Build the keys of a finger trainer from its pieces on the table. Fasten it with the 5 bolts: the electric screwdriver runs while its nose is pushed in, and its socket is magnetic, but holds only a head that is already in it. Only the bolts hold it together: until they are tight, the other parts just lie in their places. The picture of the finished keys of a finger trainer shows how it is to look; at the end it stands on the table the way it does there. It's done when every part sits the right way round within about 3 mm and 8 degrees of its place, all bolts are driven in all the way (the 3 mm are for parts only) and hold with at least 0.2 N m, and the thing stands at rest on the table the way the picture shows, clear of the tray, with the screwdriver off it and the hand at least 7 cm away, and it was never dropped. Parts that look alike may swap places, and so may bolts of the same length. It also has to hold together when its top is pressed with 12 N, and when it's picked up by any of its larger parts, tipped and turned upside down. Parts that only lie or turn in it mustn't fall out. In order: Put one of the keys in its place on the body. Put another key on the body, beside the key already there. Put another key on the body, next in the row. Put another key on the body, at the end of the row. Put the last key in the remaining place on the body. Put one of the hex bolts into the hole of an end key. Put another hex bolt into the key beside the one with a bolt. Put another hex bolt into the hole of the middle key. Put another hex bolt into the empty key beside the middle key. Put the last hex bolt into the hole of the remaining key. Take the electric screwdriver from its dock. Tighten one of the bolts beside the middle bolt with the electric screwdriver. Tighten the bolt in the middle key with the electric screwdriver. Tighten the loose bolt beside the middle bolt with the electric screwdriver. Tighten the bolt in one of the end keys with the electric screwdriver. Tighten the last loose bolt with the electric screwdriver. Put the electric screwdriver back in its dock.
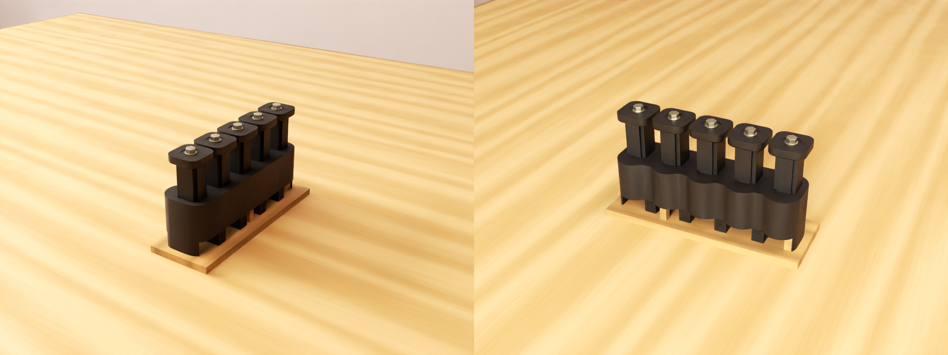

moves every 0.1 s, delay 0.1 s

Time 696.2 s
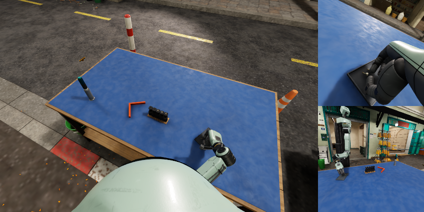C553 R572714343481596521538487592001t522541629i524571631m508553589r487548579e507666250

R495508511
R497506507
R499504503
R500502500
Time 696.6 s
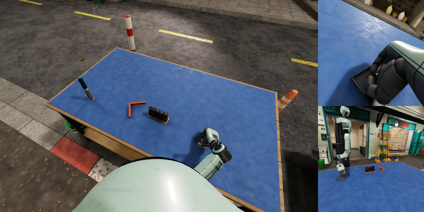C553 R571717347481596521538487592001t522541629i524571631m508553589r487548579e507666251

R500501499
R500501500
R500501500
hold
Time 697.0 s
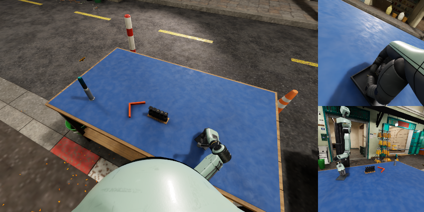C553 R571718347481596521538487592001t522541629i524571631m508553589r487548579e508666251

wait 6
Rt500504500i500496500
Rt500505500i500495500
Rt500505500i501495500
Rt500504500i501495500
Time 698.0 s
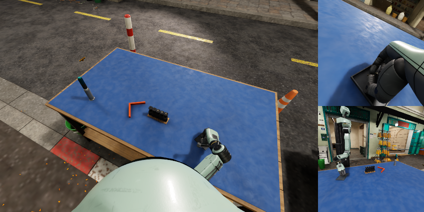C553 R571718347481596521538487592000t522545629i524567631m508553589r487548579e507666251

Rt500503500
Rt500504500i500497500
Rt500501499i500497499
Rt501503498i501495497m500500497r500500497
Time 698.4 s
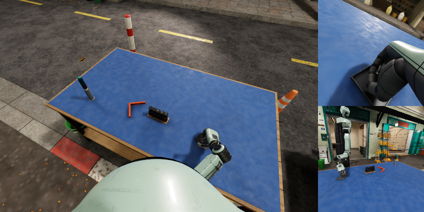C553 R571718347481596521538487592000t522548629i525564632m508553589r487548579e507666251

Rt501505496i501493495m500500496r500500496
Ri501494496
Rt501506497m500500496r500500497
Rm500500496r500500497
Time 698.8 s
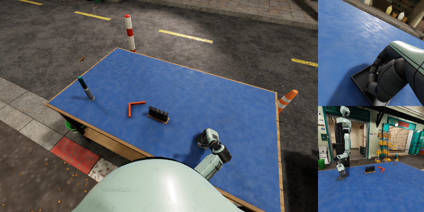C553 R571718347481596521538487592000t522547629i525563631m508553585r487548576e507666251

Rm500500496r500500497
Rm500500496r500501497
Rm500500496r500501497
Rr500501497
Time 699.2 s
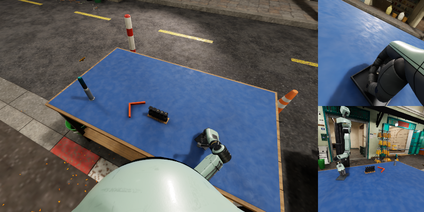C553 R571718347481596521538487592000t522548629i525563631m508553580r487549572e507666251

Rm500501497r500501497
hold
Rm500501498r499501498
Rr499502499
hold
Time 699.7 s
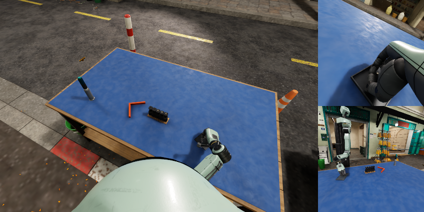C553 R571718347481596521538487592000t522548629i525563631m508554576r486552567e507666251

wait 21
R500499500
R502493498499501500500
R505487496497501501500t500506497
R511489493495502503500
R515496490493504504500
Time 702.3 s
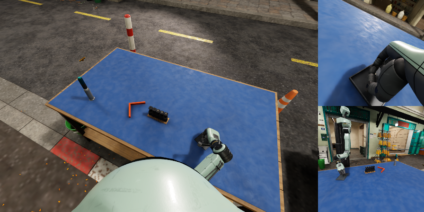C553 R572714346480596519539490591000t522548629i525563631m508554576r486552568e509666252

R513502492493503503500
R509505495495502502500
R504506498
R501506499
